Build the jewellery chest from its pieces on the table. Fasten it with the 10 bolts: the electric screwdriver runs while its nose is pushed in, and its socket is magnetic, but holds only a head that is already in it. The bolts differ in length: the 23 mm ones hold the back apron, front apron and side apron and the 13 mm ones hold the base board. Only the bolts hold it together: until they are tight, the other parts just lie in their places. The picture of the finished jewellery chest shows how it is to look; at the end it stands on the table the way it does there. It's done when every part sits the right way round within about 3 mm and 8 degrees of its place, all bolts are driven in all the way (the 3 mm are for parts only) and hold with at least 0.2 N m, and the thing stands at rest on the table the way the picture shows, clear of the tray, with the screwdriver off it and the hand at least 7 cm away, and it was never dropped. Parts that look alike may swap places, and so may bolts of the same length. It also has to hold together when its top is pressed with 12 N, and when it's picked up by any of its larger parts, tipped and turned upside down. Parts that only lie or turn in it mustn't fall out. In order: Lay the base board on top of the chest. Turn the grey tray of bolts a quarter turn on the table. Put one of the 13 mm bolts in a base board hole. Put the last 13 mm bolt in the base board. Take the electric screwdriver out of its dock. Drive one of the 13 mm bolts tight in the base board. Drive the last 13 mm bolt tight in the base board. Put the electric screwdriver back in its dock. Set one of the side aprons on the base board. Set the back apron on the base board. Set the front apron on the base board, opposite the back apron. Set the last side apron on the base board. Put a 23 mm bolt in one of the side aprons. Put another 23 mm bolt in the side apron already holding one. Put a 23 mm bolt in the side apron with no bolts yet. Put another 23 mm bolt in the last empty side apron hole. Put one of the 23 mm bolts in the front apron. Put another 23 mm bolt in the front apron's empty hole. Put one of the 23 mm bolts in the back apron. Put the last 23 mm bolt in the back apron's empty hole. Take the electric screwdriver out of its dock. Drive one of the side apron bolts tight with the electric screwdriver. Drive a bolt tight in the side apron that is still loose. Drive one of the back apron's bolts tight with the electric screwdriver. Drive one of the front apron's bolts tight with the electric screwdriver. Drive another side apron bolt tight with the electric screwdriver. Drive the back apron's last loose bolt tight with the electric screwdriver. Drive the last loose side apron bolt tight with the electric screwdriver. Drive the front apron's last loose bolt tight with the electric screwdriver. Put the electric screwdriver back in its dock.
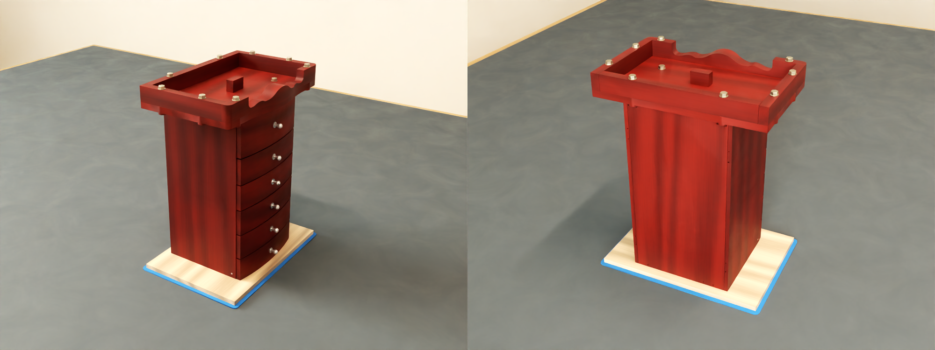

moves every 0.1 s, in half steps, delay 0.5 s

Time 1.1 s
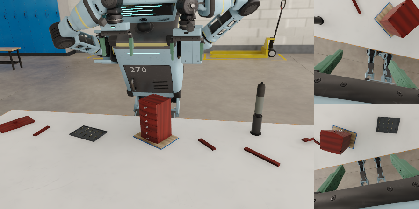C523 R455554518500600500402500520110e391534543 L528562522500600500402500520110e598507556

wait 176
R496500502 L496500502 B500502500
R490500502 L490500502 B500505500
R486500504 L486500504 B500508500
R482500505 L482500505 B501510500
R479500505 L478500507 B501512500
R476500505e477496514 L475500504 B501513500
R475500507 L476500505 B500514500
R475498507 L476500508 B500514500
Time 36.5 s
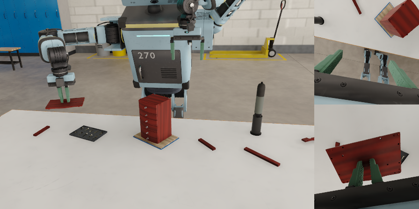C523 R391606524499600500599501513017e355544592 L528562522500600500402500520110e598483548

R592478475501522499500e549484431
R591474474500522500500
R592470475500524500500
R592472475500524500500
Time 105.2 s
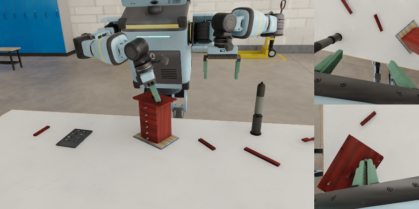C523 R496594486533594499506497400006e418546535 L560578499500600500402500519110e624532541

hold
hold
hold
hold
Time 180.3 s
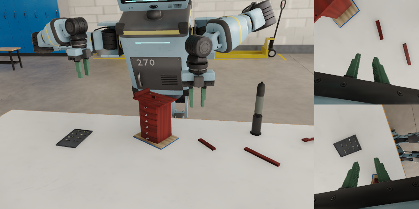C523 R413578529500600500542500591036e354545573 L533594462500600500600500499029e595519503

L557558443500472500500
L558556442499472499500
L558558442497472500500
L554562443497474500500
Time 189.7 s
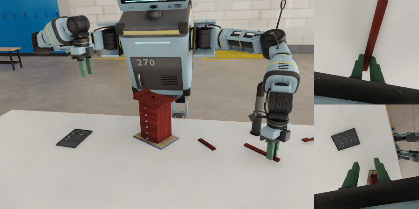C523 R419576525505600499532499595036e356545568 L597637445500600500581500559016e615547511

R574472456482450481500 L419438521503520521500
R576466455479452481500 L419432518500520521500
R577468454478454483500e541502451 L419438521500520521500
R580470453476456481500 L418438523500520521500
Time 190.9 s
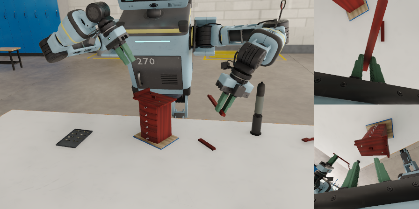C523 R472556494551585490439544565036e383547531 L548593457459591508590538520016e617536514

R558514474481484491500 L420432523493516523500
R542524484490492496500 L423436522491514522500e477484484
R528526490 L429444519491514519500
R517520496 L443456513494510516500
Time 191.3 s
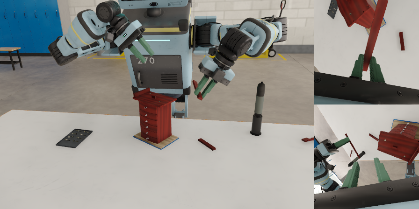C523 R491551484564576487430564531036e396549523 L530579462446584511584553506016e614533511

R507510498 L461474508496506510500
L476482503
L490492502
hold
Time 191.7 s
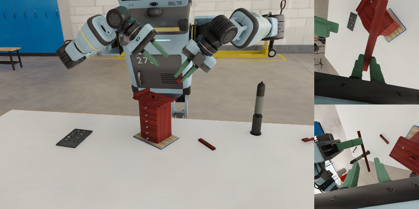C523 R503554479569571486431571514036e405552519 L512564467435575513575566492016e609531508

hold
hold
hold
hold
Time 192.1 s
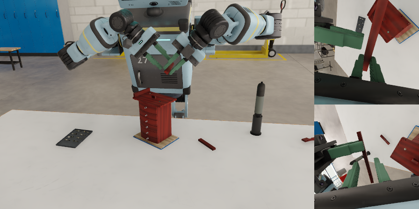C523 R504556479569571486431571514036e407553519 L505559468431571514570570487016e605529505

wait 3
R503504500499500499500
R506506500497498497500
R508510500
R511512499
R513514498
R511512497
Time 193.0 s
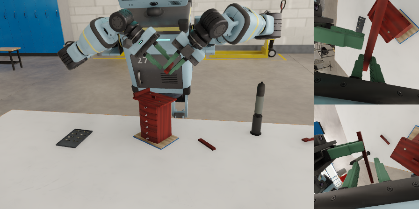C523 R504556479569571486431571514036e407553519 L505559468431571513570570487016e605529505

R507506498
hold
R500500500
R500500500499500499464
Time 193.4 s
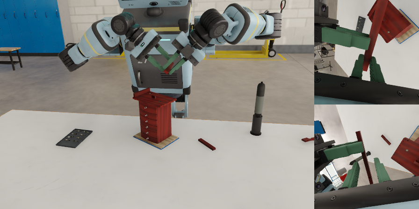C523 R506558479570570486431572513036e407555519 L505559468431571513570570487016e605529505

hold
hold
hold
hold
hold
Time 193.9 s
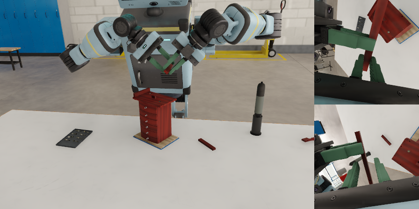C523 R508559478570570486431572513036e408555519 L505559468431571513570570487016e605529505

hold
hold
hold
hold
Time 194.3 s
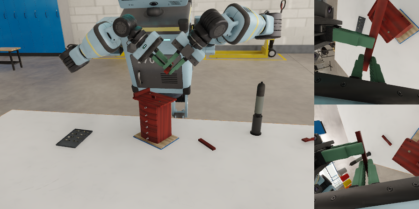C523 R508559478571569485432572512007e408556519 L505559468431571513570570487016e605529505

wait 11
L500500500501500501520
hold
hold
hold
L507496498
L520488496
R500500500 L527480494
L525476496503498500500
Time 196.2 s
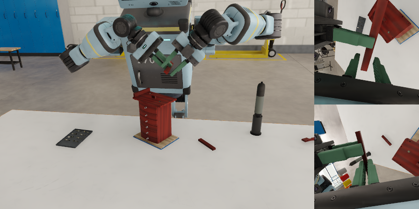C523 R508559478570569485432572512007e408556519 L505559468431571514570571487036e605529505

L523476502511494502500
L517480508523488504500
L514486515533482508500
L513494525540480509500
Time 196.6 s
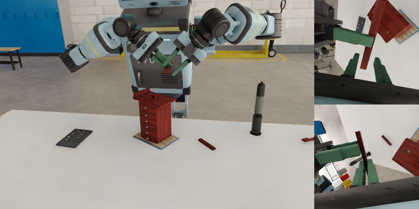C523 R508559478571569485432572512007e408556519 L507558468431571514570571487036e606529506

L512498532544480508500
L507498534547478507500
L504498531548480506500
L504500531550482504500
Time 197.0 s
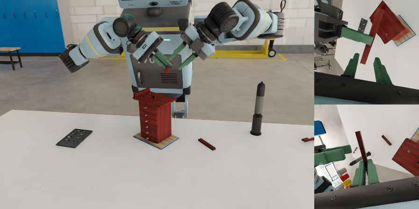C523 R507559478571569485432572512007e408556519 L511553468429568516569573497036e609529508

L504502531550484504500e519510517
L505502534550486504500
L503502532548486503500
L503506530544490502500
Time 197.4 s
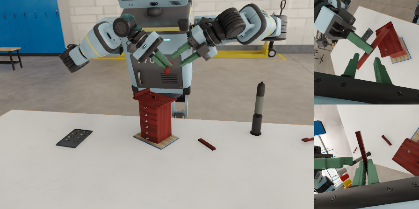C523 R508559478571569485432572512007e408556519 L514551474421556525561572533036e614532512

L503500524536494502500
L501500517526496501500
L501500511516496501500
hold
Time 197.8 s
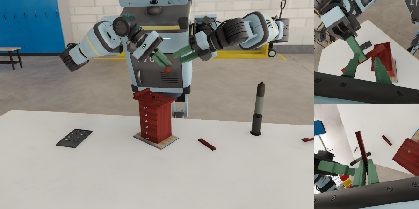C523 R508559478571569485432572512007e408555519 L515551482415542533553555565036e618535515

hold
hold
hold
hold
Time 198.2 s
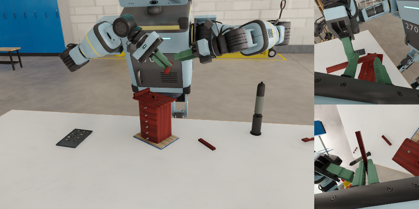C523 R508559478571569485432572512007e408555519 L515552487413531538547535581036e620538517

hold
hold
hold
hold
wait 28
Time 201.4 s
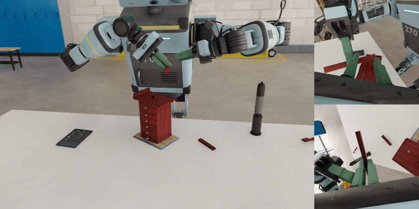C523 R508559478571569485432572512007e408555519 L515552487412530538547533582036e621538518

R499502501504502501500 L504502496497502500500
R499506507509508502500 L515508486494502500500
R498510511516516503500 L528518474487504499500
R495514517526524507500 L546530464477508496500
R494518522532530510500 L560536454468510493500
R496520526533536511500 L571540448461514492500
R496520526533538514500 L578544449460516491500
R494520527533540514500 L581546455460518491500
R494520527532542513500 L584550460460520491500e504500504
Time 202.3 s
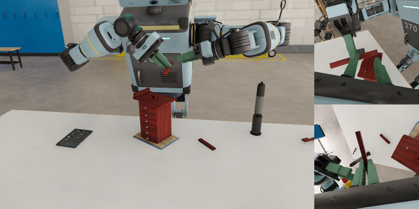C523 R507561480568571486432570522007e408555519 L518554484413532538548538579036e621538518

R496520526530542514500 L587552466463520491500
R496520523529544513500 L589552473464522489500
R496518523526546513500 L590550478464524489500
R494522524525546514500 L590554484464524489500
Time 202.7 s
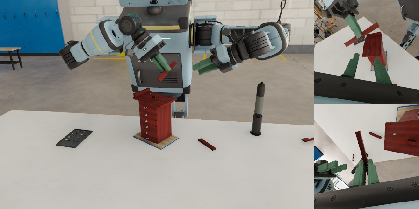C523 R506565485558580488437554555007e409552519 L534563474419547535558554561036e621540518

R494520524523546516500 L587554490465526488500
R494518524523546516500 L588554495467528489500e514502521
R493518523521548516500 L589556500468528487500
R493520523518548516500 L588558507470528486500
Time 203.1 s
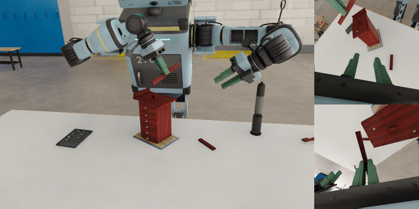C523 R505569491546588490455533583007e411549517 L553574466428562532570563534036e623541520

R491526525518548516500 L589560515471530487500
R493522523515550516500 L586554521471532487500
R493524523512550516500 L582554525474532484500
R494524522511550518500 L578554530474534484500
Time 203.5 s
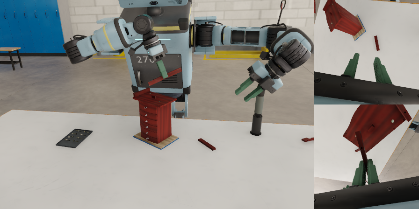C523 R503574496532594493486512598007e414546517 L573586464440575527578562502036e626542524

R494526516509550517500 L574552534477534484500
R495526512508544515500 L573550539479534484500
R496524507506538514500 L572552543479534484500
R497522503503528511500 L570554547481536483500
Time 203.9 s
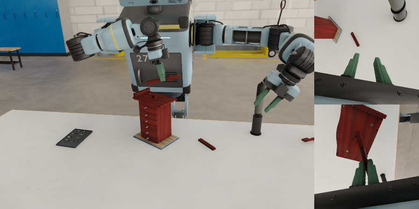C523 R502579501518598496523500597007e418544516 L593599467453586520581551470036e630544531

R499522501500514506500 L569552552482536481500
R499520501 L567550557482536481500e518502567
L563550562485536481500
R500500500500500500500 L554548562488534481500
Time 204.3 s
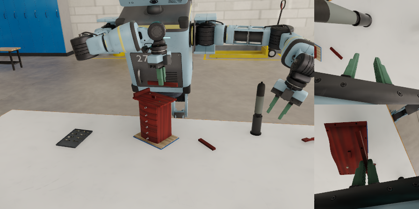C523 R501584505505600499556498583007e422544515 L610610475469594514574534442036e636545542

L547540556489532482500e507496555
Re499496501 L538534548492524488500
L527522535495514493500e503498532
L517512523498506496500
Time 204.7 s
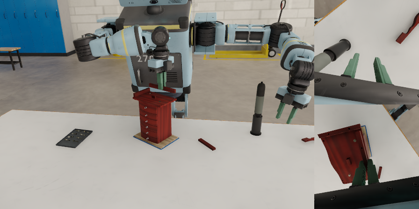C523 R500589506500600500567500574007e424546515 L625622486485599507558514420036e640545555

hold
hold
hold
L500500500
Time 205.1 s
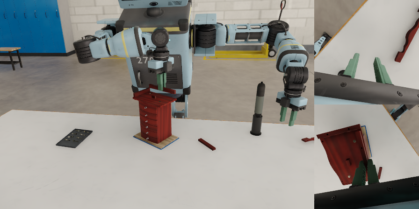C523 R500589506500600500567500574007e424546515 L636631499499600501539501408036e641543567

hold
hold
hold
hold
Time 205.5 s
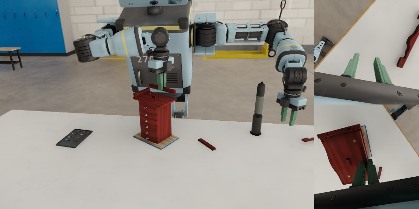C523 R500589506500600500567500574007e424545515 L638633502500600500536500407036e642543570

hold
R499506501
R499516501500502500500
R499520501
R499518504
R499514504
R499510501
R500506500
R500504500
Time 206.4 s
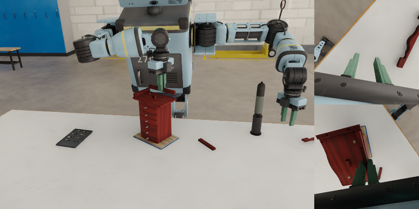C523 R500591506500600500568500574007e424546515 L638633502500600500536500407036e642543570

R500504500
R500506500
R499506499
R500504497
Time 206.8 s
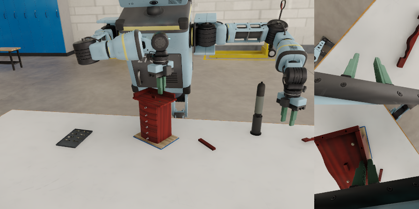C523 R500594507500600500568500574007e424548515 L638633502500600500536500407036e642543570

hold
R501504496
hold
R503504497
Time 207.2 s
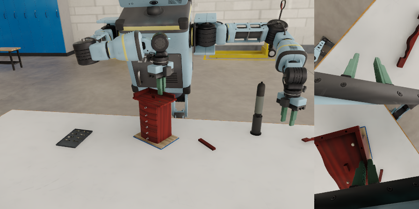C523 R500595507500600500568500574007e424548515 L638633502500600500536500407036e642543570

R501502499
R500502500
hold
hold
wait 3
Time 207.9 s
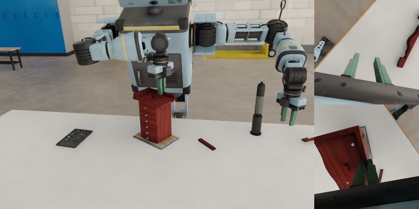C523 R500595506500600500568500574007e424548515 L638633502500600500536500407036e642543570

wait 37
L501500496
L506496484
L514492467500500503500
L521492444
L525494428499500501500
L526500421499500501500
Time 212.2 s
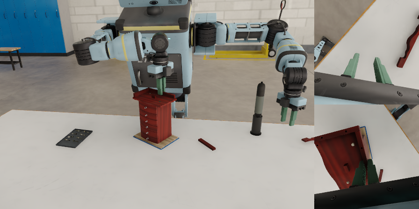C523 R500595506500600500568500574007e423548515 L638633502500600500536500407036e642543570

L527508425497500503500
L520520445
L514526470499500501500
L506528487
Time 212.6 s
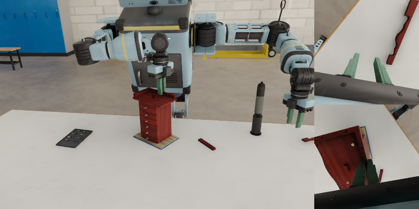C523 R500595506500600500568500574007e424548515 L641632492499600500536500407036e641544564

L501526496
L500524500
L500520500
L499512501
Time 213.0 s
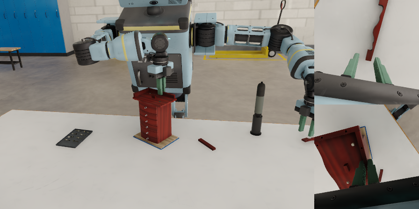C523 R500595506500600500568500574007e423548515 L646634478497600499536500407036e638547549

hold
hold
L500500500500498500464
hold
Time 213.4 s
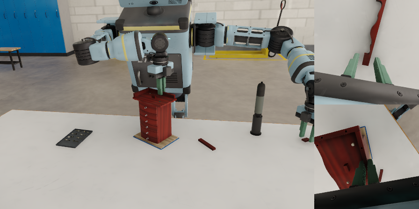C523 R500595506500600500568500574007e423548515 L647640478497600499536500407036e637549545

hold
hold
hold
hold
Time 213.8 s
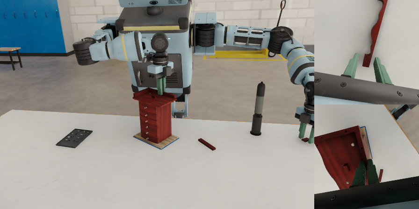C523 R500595506500600500568500574007e423548515 L647641478497600498536500407036e637549545

hold
hold
hold
hold
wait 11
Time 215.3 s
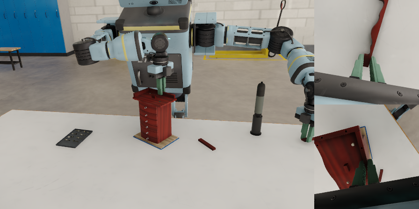C523 R500595506500600500568500574007e423548515 L647641478497600498537500407016e637549545

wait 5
R501502499500500500514
R501502499500500500513
hold
hold
hold
R499490501 L501490499
R497478500 L501476499
R499468499500502497500 L493466496501500501500
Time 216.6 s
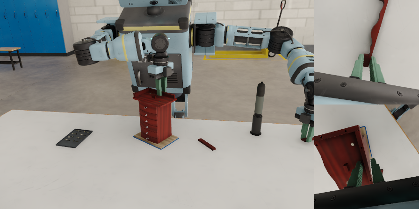C523 R500595506500600500568500574020e424549515 L647641478497600499537500407016e637549545

R503464500500506494505 L484462491503498503500
R503464494498514490500 L468458482503492506500
R503464484498524485500 L448454472503488508500
R504462474500530476500 L430456467503486511500
R503458467500536470500 L419458465505482512500e489492471
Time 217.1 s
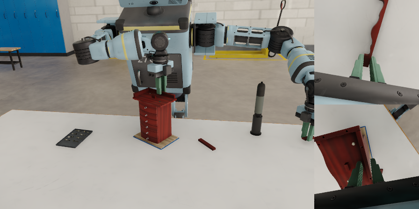C523 R500593506500600500568500574020e423547515 L647638477497600498537500407016e637548545

R501456463501540469500 L413456468506482514500
R501454460503540467505 L412454472506482514500
R499458459507538466500 L414456473506482514500
R498454458508538467505 L414454473506482514500
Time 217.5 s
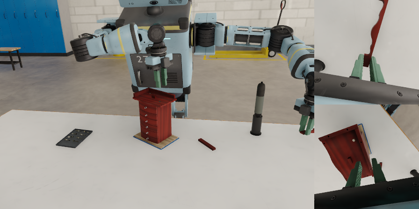C523 R500585505508600499575495566025e421545515 L640629473493600500542503409016e637547545

R494454459511536467500 L412456475508482515500e486490468
R492452464512536465500 L409458475509484514500
R490454467514534464500 L410456478508484512500
R491454468515532465503 L410458483508482512500
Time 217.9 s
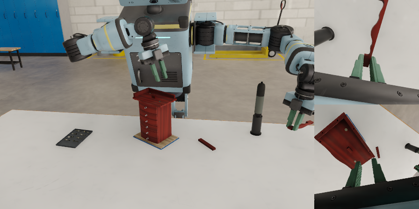C523 R501575497530595494588475541027e413545517 L621619466483598502553511416016e634546539

R494466471514526472500 L409458488509482514500
R500478473512520478500 L406454488509484514500
R510496480509512484500 L407456489509484514500e477486469
R522512488505508491500 L409458491511484512500
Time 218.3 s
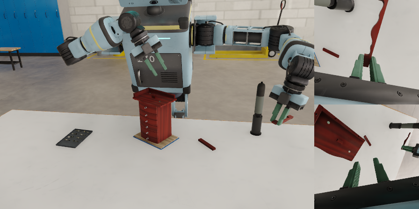C523 R500564488551585490586450513032e406549519 L602609460472596505562522425016e631544532

R528520493501504496500 L411460495511484512500
R525526493 L409464499512484514500
R515516495 L406456499512484514500
L402456501512484511500e471484469
